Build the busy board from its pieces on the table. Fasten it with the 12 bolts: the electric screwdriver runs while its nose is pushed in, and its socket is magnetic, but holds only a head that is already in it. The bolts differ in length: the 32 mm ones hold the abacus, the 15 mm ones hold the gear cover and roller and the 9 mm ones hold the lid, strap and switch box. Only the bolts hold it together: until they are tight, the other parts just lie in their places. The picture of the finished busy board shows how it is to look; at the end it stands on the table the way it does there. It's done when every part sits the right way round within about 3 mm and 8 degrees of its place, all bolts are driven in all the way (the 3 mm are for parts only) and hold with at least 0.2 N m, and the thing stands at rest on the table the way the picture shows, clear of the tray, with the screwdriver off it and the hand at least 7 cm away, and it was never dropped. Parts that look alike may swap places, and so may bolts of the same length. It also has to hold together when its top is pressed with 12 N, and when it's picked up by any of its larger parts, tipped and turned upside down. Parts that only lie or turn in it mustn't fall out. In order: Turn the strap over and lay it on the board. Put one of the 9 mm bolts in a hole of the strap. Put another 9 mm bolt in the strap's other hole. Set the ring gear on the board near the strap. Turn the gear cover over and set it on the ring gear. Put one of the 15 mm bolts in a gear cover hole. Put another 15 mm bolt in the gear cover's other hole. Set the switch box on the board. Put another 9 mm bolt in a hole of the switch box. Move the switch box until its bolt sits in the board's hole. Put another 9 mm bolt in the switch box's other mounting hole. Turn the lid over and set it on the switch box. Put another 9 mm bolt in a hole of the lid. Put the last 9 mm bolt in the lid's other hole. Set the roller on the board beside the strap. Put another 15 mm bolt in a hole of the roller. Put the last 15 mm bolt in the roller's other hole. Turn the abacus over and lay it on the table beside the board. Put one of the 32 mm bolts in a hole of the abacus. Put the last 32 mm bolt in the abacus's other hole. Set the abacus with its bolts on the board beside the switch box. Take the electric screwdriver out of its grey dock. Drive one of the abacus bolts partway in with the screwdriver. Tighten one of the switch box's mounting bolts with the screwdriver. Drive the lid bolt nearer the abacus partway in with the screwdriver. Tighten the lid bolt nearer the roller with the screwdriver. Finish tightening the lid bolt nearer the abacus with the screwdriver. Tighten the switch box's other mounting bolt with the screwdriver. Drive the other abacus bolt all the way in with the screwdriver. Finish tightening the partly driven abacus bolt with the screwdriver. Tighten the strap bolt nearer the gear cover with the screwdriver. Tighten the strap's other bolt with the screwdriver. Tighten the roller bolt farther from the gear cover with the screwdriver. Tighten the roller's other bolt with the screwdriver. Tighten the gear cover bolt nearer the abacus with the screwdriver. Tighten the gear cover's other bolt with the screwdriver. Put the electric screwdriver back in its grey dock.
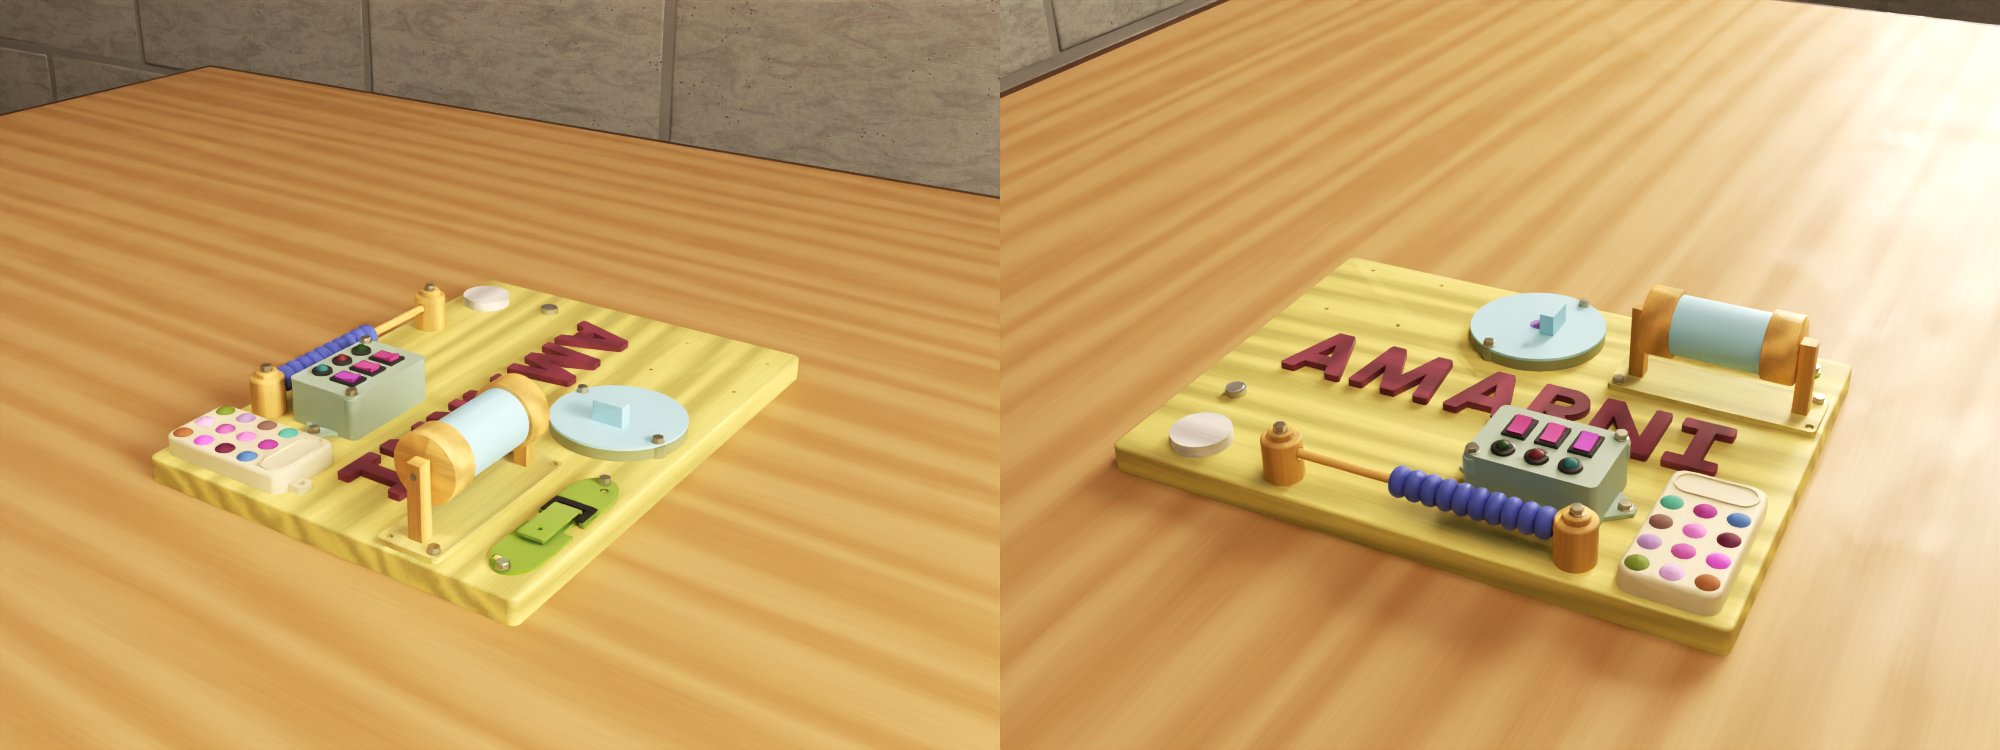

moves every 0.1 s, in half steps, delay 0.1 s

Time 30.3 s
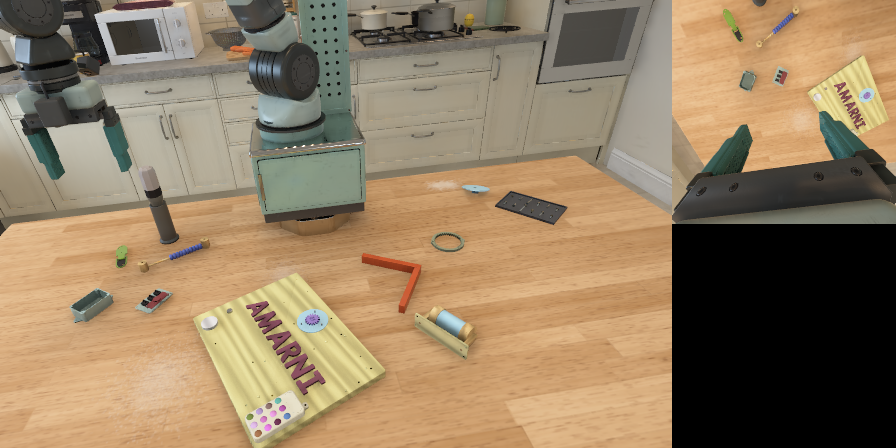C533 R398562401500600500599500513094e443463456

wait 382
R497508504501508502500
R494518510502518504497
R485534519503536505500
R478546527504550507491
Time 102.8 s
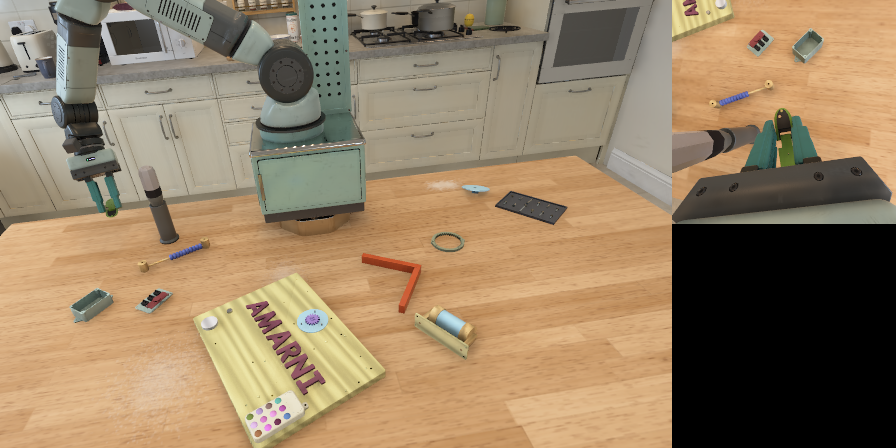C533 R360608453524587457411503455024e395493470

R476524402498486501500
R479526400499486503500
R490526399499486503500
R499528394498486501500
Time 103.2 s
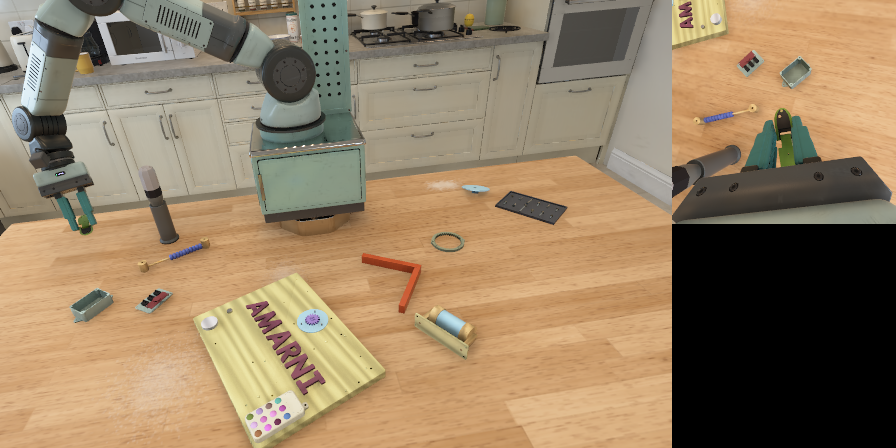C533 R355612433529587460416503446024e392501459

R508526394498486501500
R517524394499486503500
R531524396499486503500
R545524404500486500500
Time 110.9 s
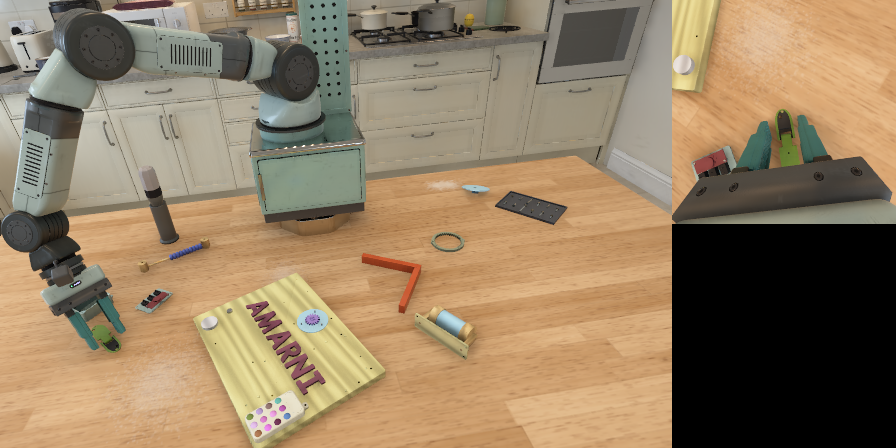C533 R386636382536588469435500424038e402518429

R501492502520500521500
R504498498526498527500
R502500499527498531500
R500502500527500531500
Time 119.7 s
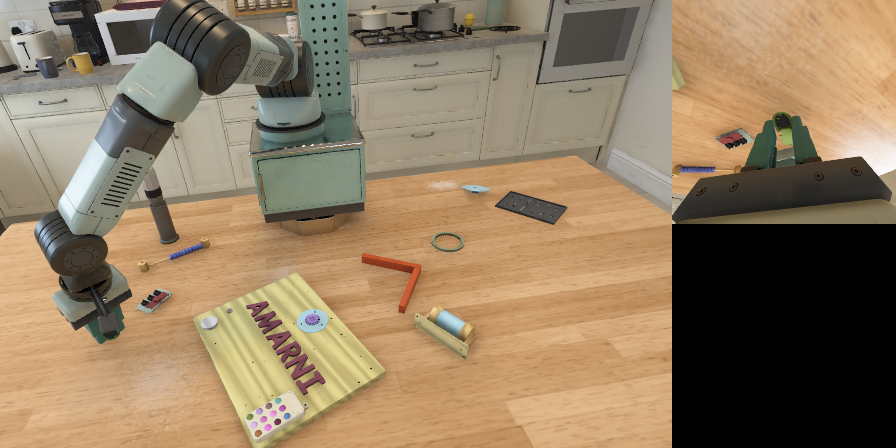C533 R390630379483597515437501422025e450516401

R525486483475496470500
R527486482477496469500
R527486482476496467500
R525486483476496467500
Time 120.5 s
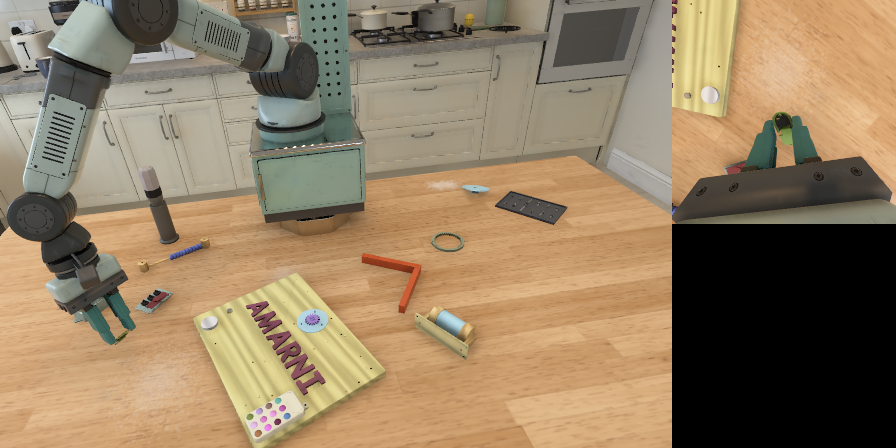C533 R401624372526595482443500418025e423505418

R528490485478496466500
R525488487478496466500
R522488486479496468500
R523488483479494468500
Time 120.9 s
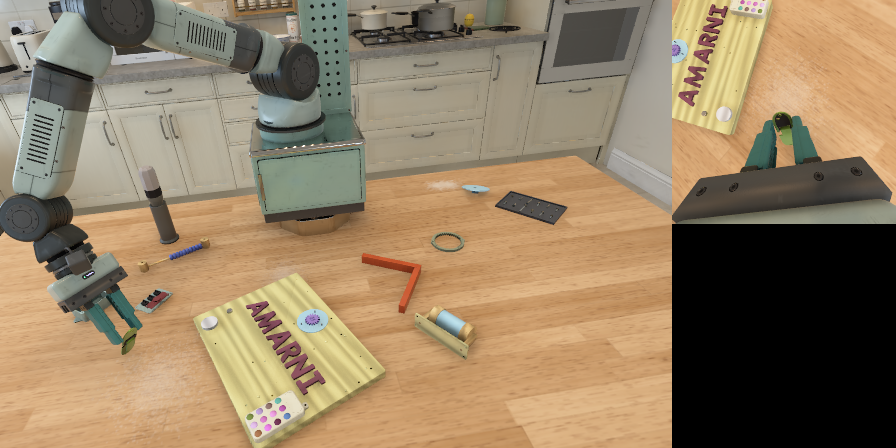C533 R406622369547583470446500416025e412509424

R524488485478494466500
R524490485480496465500
R525494487480496465500
R525494487481496467500
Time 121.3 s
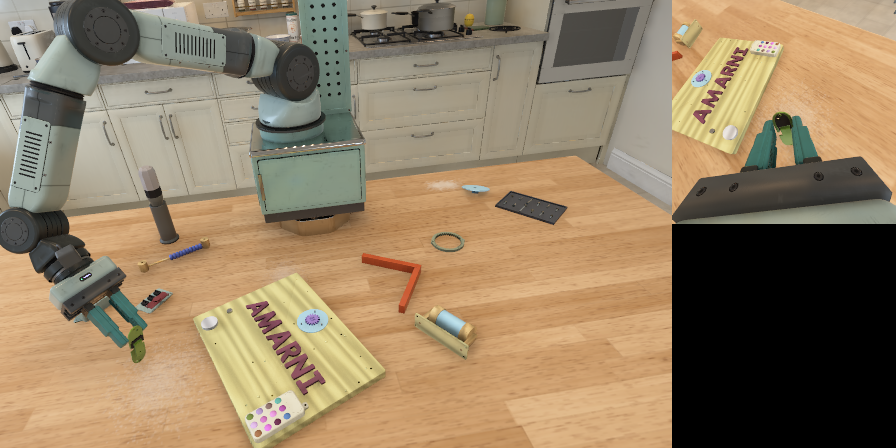C533 R411620366566565461449500414025e403517428

R524496485481496467500
R520498487482496469500
R518504491483496473500
R513510495487498480500
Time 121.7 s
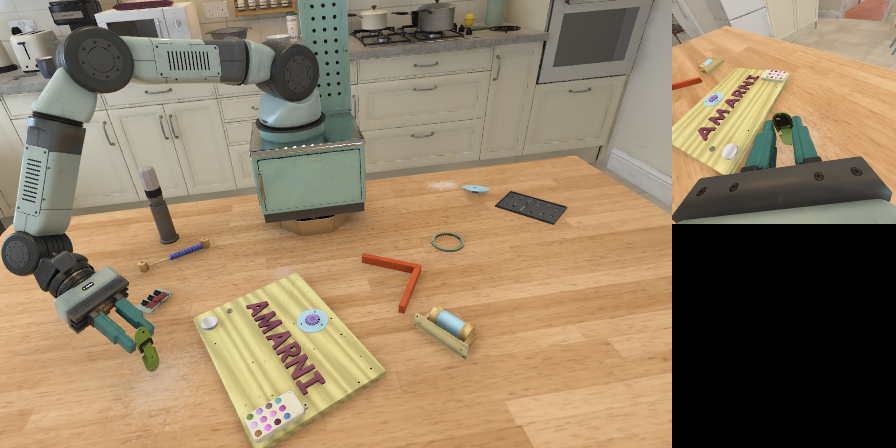C533 R415620364579544456452500412025e397529430

R510518497494498488500
R503522501
R494522505499500498500
R483516511
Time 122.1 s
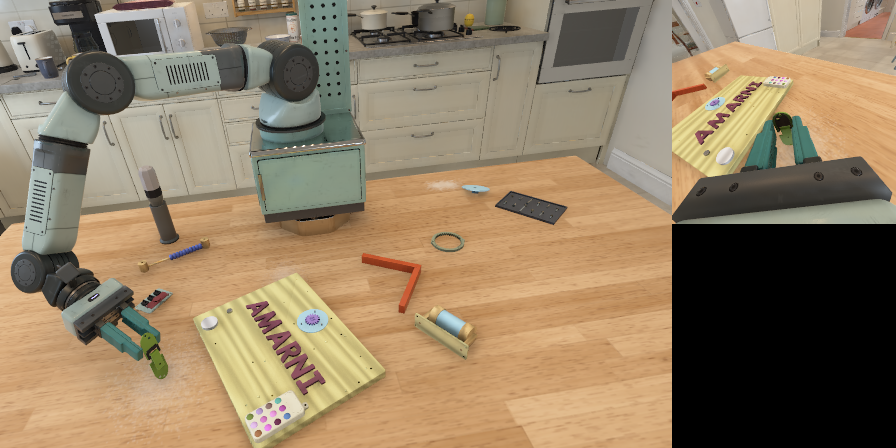C533 R416624364582537456452500412025e395536430

R472512515
R466508518
R465510520502500504500
R467512519504500507500
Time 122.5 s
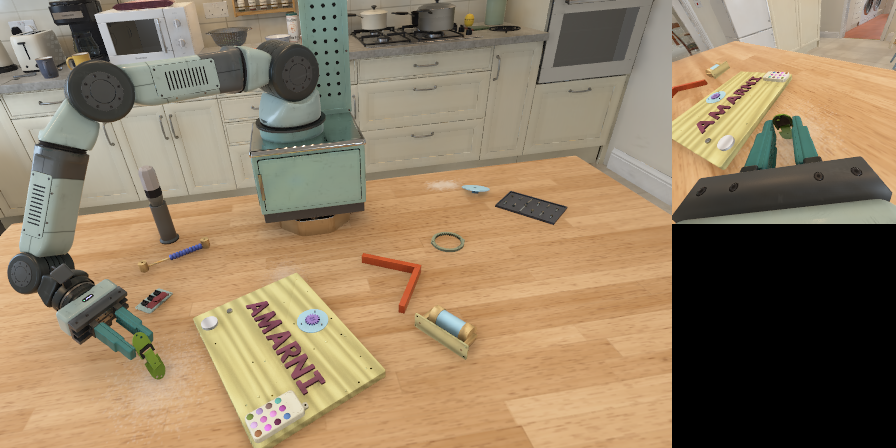C533 R410626367581538456452500412025e394539433

R474514516508500516500
R479514511514500522500
R484512508516500526500
R486512507513500525500
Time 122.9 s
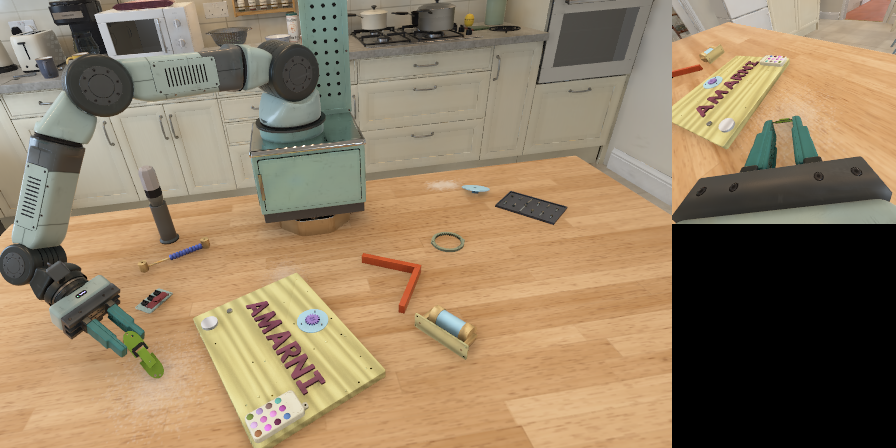C533 R405628370575551459452500412025e395534432

R489510506511500521500
R493506504507500514500
hold
hold
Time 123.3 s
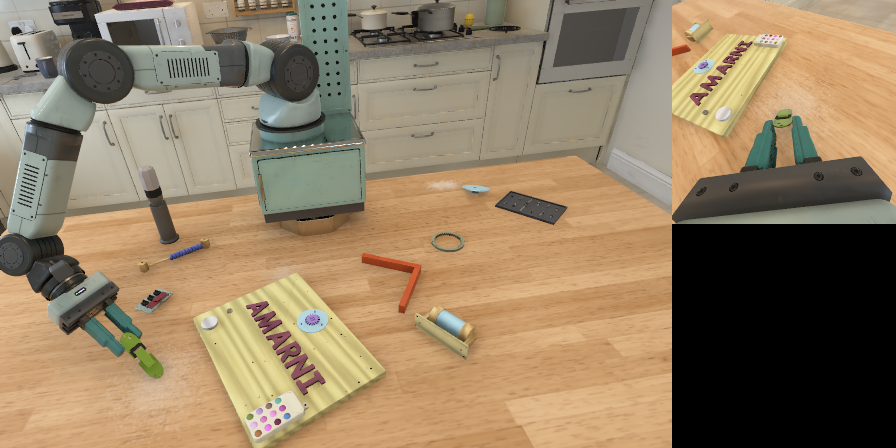C533 R403629371569561462452500412025e397530430

hold
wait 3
R499500498501500502500
R496502500504500507500
R492506502506500512500
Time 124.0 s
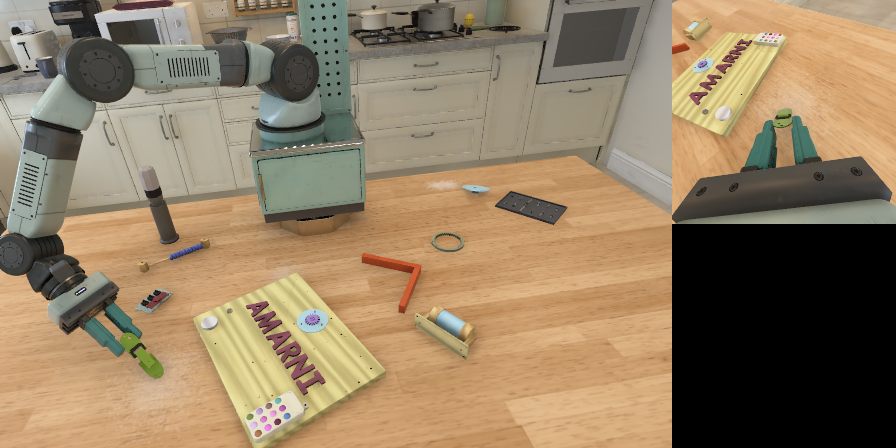C533 R403629371568563463452500412025e398529429

R489508506511500521500
R489512508514500527500
R486514507518500529500
R484516508518500529500
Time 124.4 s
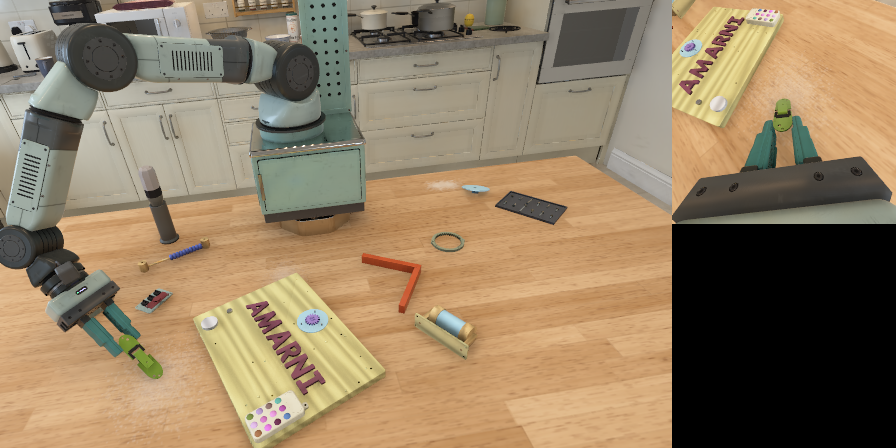C533 R400632372557576469452500412025e403523426

R486512507515500528500
R489510506513500525500
R493506504509500518500
R496502502506500511500
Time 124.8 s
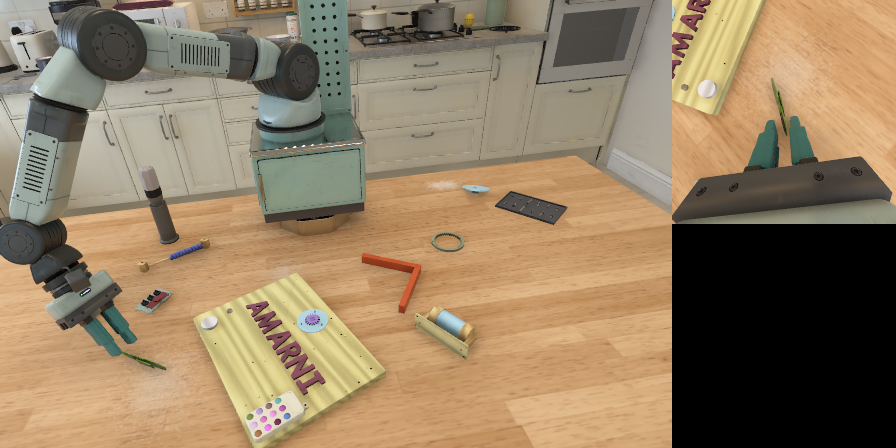C533 R398634373543587476452500412020e409518421

R502500499499500498500
R504500498
hold
hold
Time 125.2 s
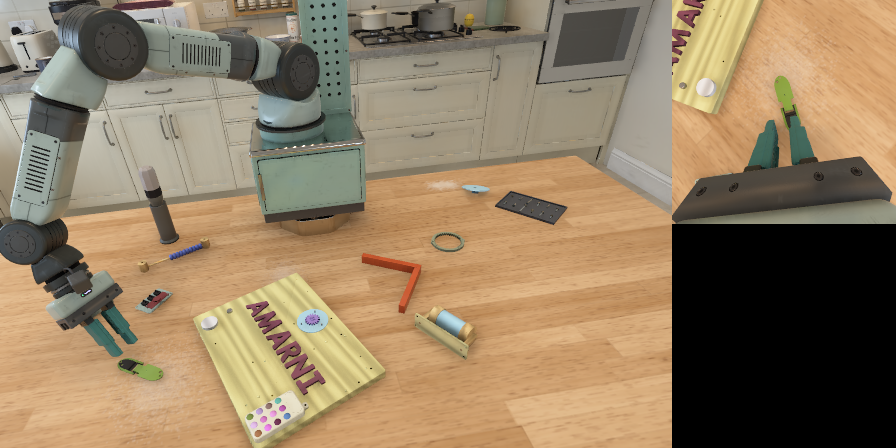C533 R398634373544587476452500412020e409518421

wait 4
R500494500501500502500
R498486501502500504500
R496484502506500511500
R497494504512500519500
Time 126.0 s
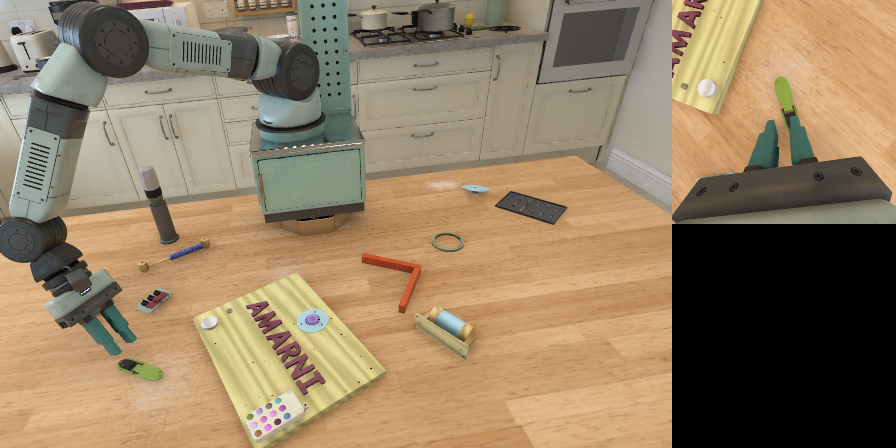C533 R398632373542588477452500412020e411516421

R498500501516500526500
R497502504518500531505
R496500505518500534500
R495498503518500534516
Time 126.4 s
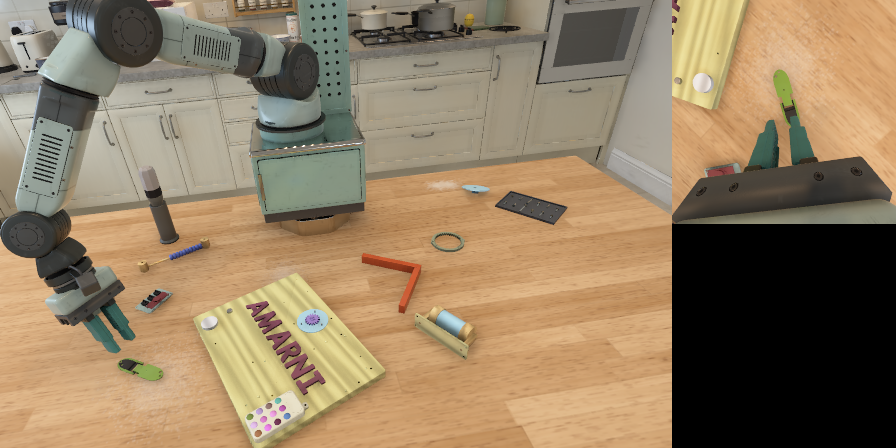C533 R397632374524596487452500412020e423511414

R494498501516500530500
R495496503513500525530
R496498502510500519500
R497498499507500514500
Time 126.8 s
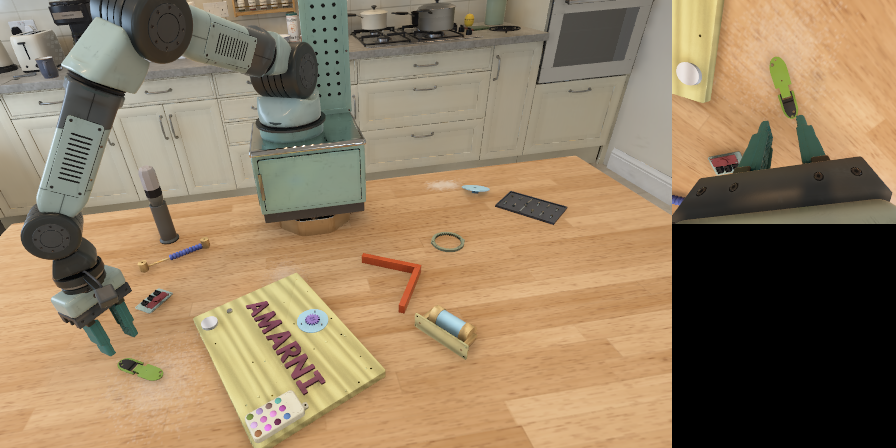C533 R396631374505600497452500412049e436510408

hold
hold
hold
hold
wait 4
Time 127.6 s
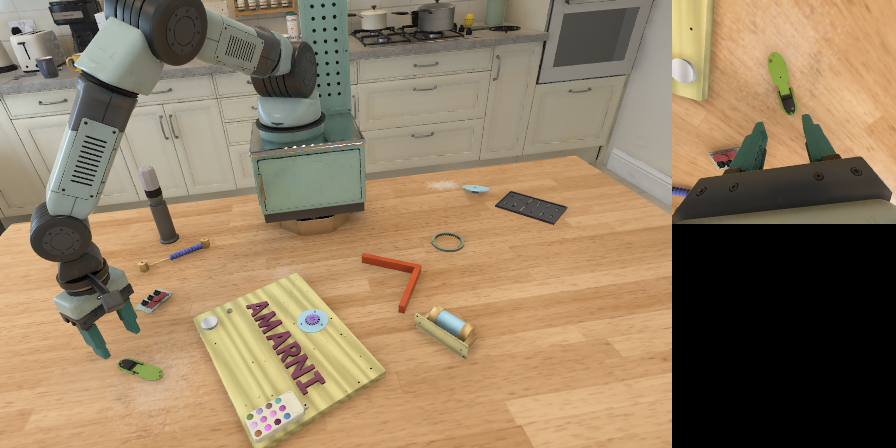C533 R396631374500600499452500412050e438510407

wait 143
R500498500500498500500
R502492499500494500500
R502486499499484498500
R502490499498468496500
R502498499496452493500
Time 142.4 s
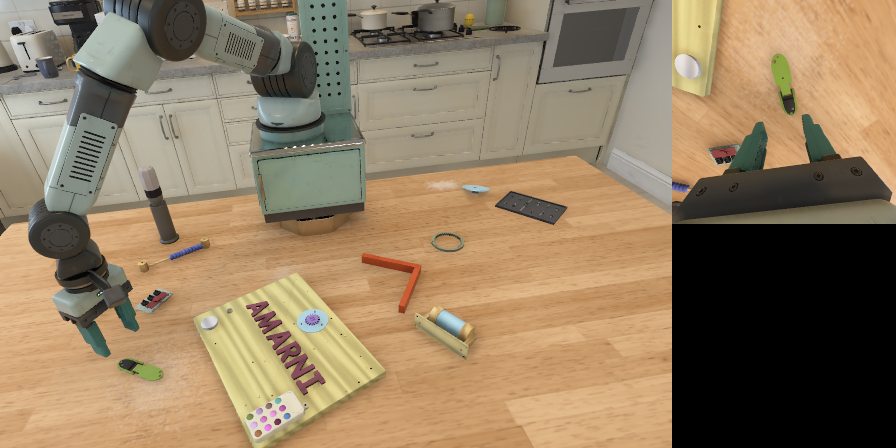C533 R396629374502600499463500407050e436509409

R504502498494438492500
R501500497492428493500
R503502496492424493500
R502502495489424492500
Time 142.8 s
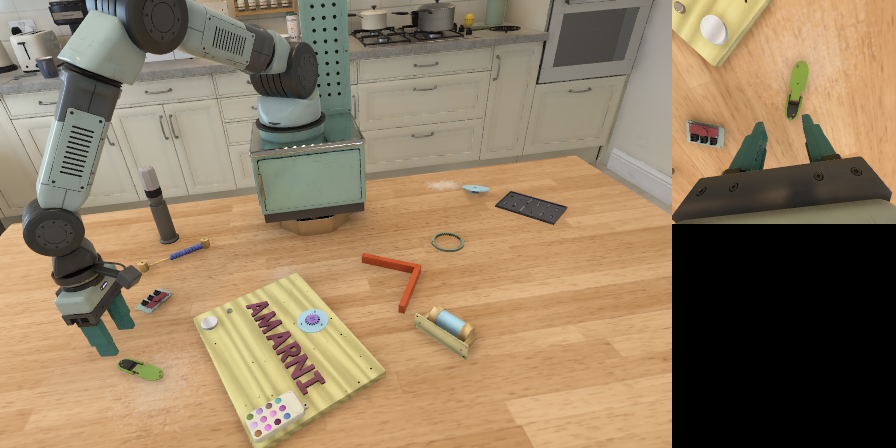C533 R397629374508600496511496401050e428508413

R503502496487426493500
R503502496486424494500
R503504496484424495500
R503504496484426495500
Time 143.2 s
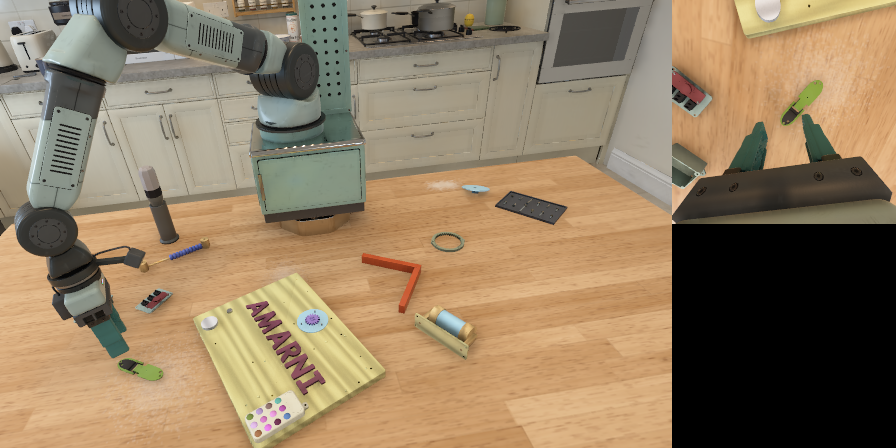C533 R397630373515599493560485422050e418509418

R503502496482426496500
R503502496481424494500
R503502496479424495500
R503502496476426497500
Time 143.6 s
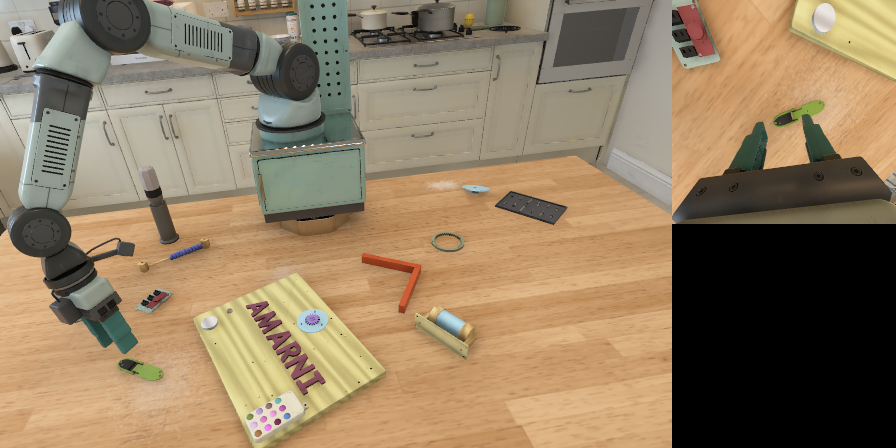C533 R398631372523597490591475466050e409512424

R504502495474428498500
R503502496475426500500
R502502495475426500500
R502504495472428499500
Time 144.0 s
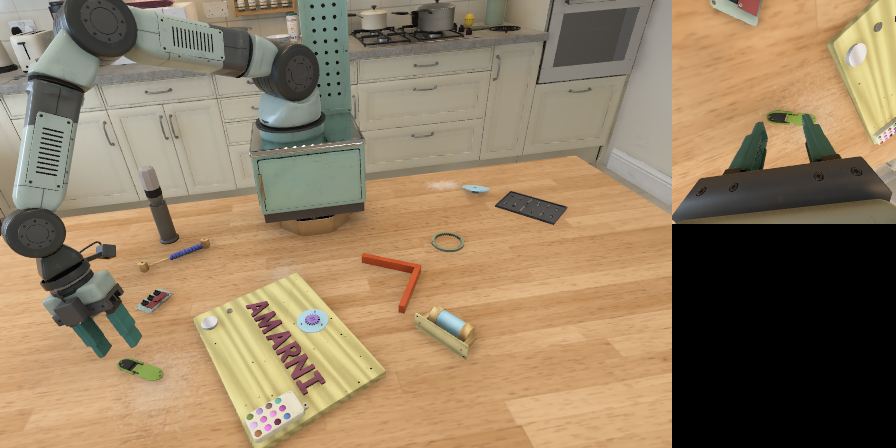C533 R398631371530595487594473520050e402516430

R503504496470428500500
R503506496469430501500
R503508496469432501500
R503512496469434501500
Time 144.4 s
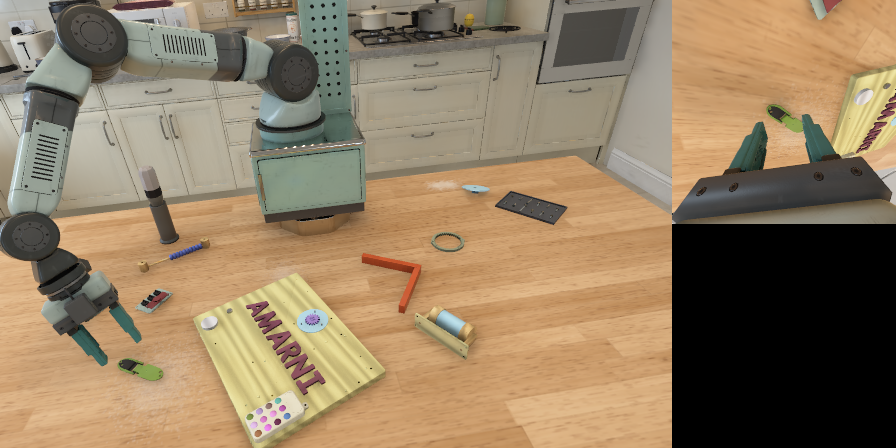C533 R399632370537591484571483569050e394523437

R503510496470442502500
R502510499474452502500
R501506497482466500500
R501504497488478499500
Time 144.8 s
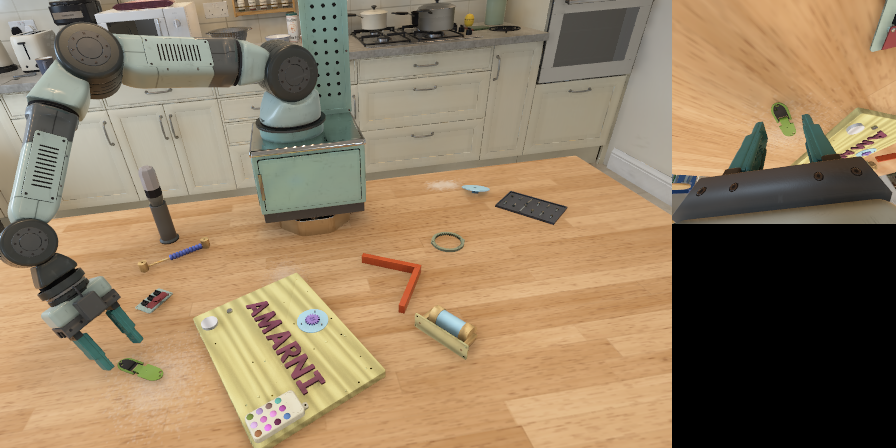C533 R399634370543589482542498591050e390529441

hold
hold
R500500500500500500500
hold
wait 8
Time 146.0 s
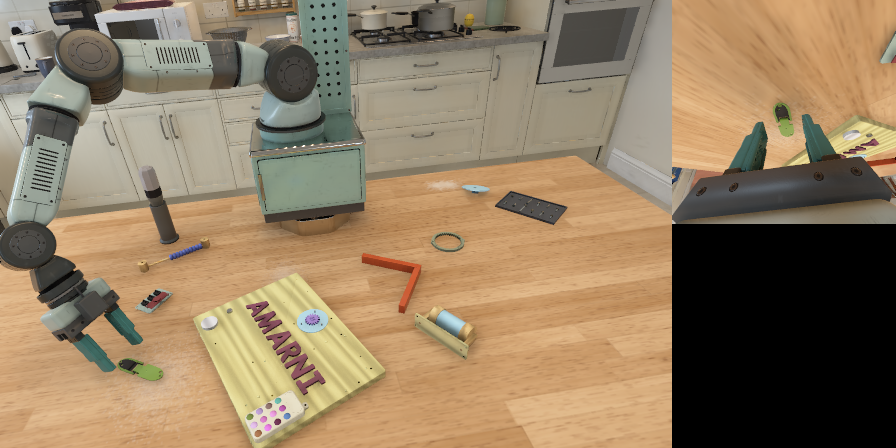C533 R399634370543588482538500593050e389531441

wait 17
R500504500500500500492
R502512499
R505518497500500500488
R505522497
R506520499
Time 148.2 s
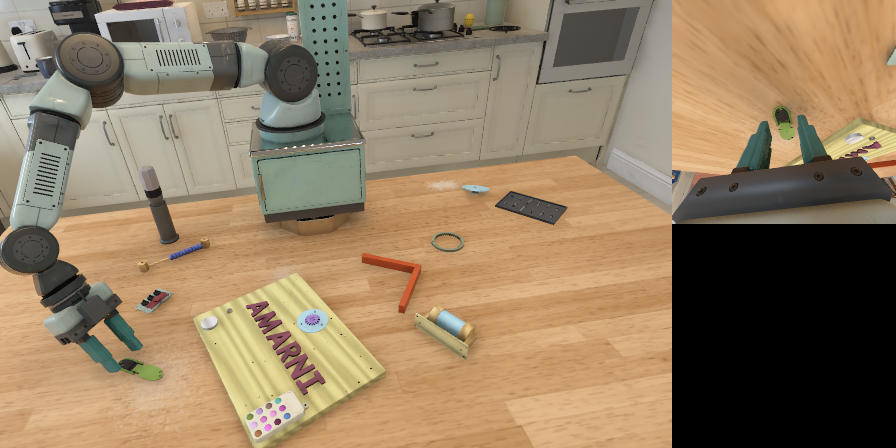C533 R400637369544588482538500593038e389533440

R504516500
R503508501
hold
hold
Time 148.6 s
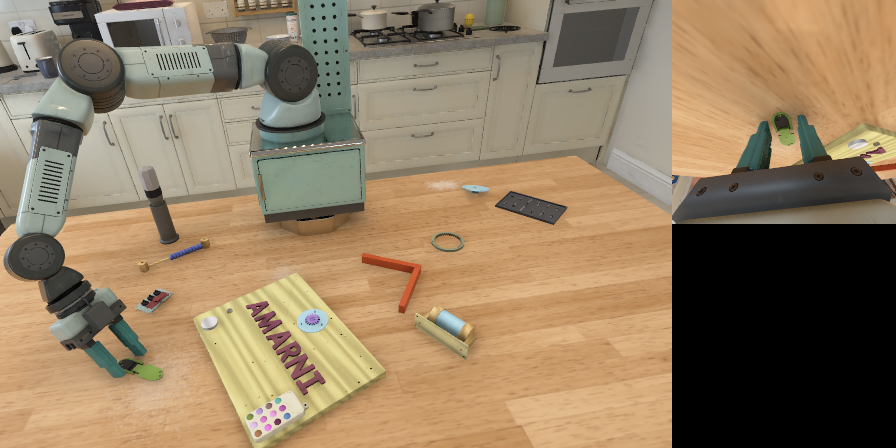C533 R401640369544588482538500593038e389534440

R500500500500500500483
hold
hold
hold
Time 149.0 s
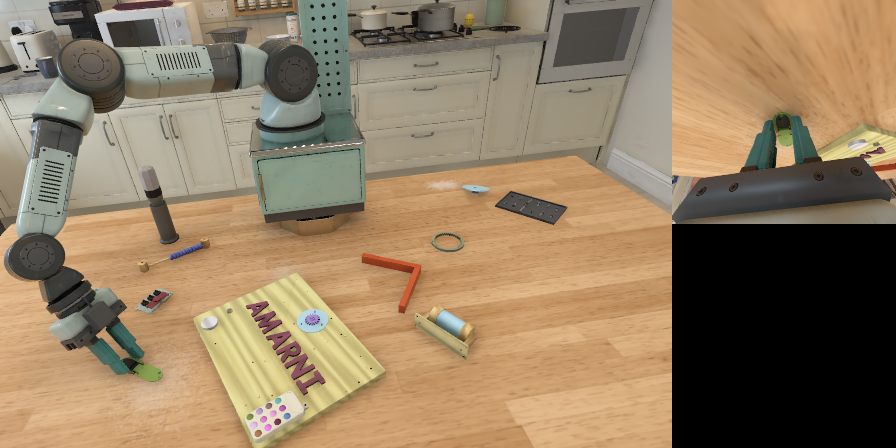C533 R401640369544588482538500593025e389534440

hold
R500500500500500500495
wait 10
R500492500
R498478501
R498466501503500505500
R501460502507500514500
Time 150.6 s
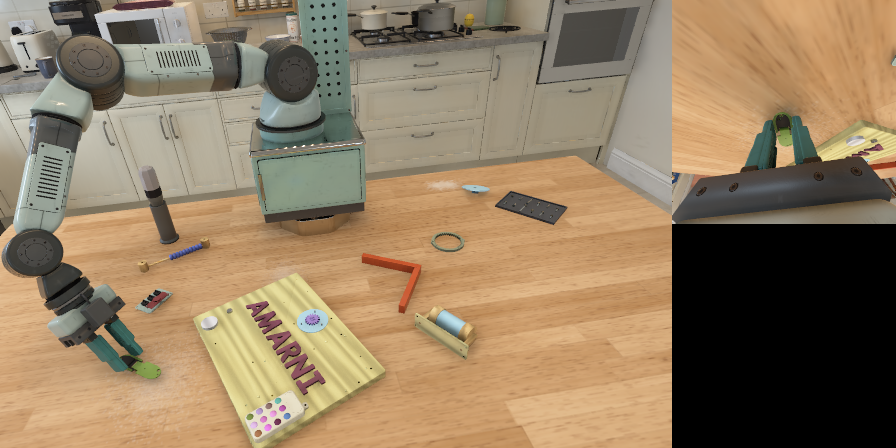C533 R400636369542589482538500592025e390531440

R504466503513498525500
R503476501517498532500
R503484501519500535500
R503486501519500537500
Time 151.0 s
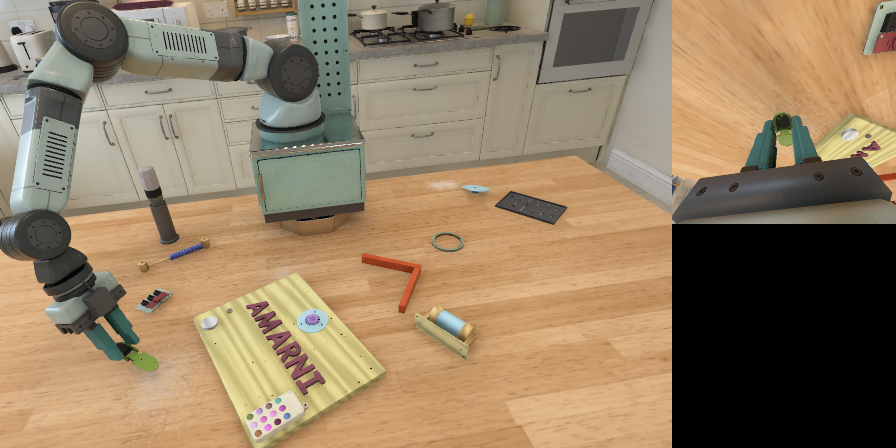C533 R401630370523597492538498593025e400517432

R503486501519500537500
R502484499519498537500
R502484499517498536500
R502482499518500538500
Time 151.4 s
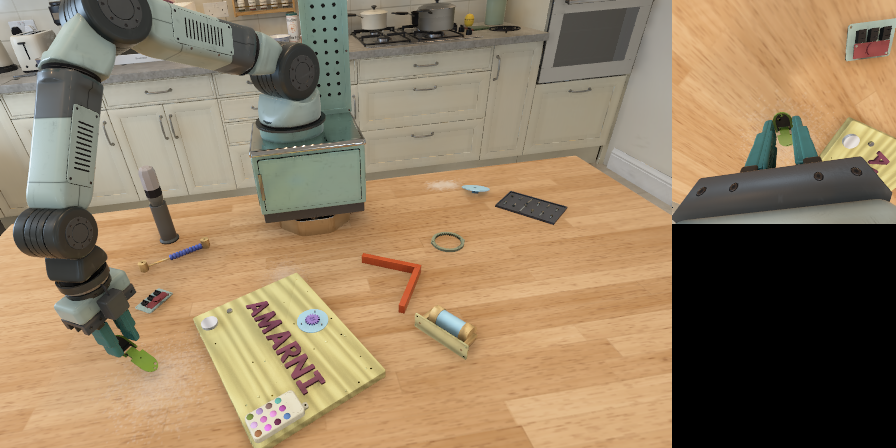C533 R401627370497600505538496592025e417508420

R502484499518500538500
R502484499518500538500
R503486501516498539500
R503488501516498539500
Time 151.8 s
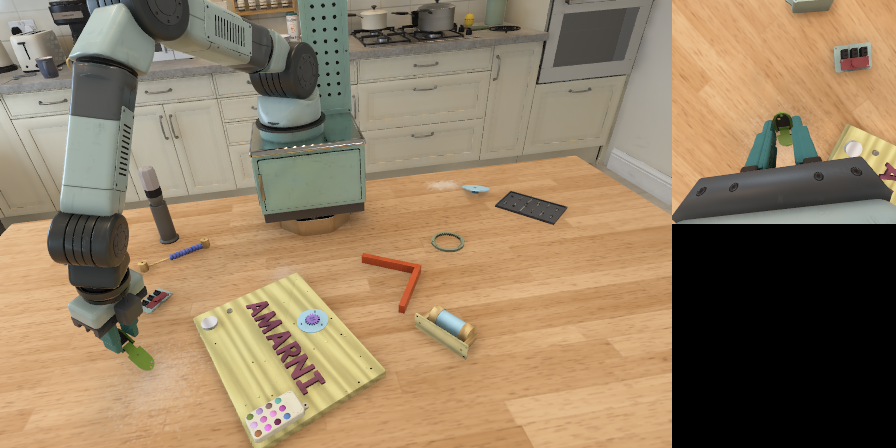C533 R402624370471594517539496592025e435506410

R504488498515498537500
R502488499515500537500
R502488499515500537500
R503488501516498539500
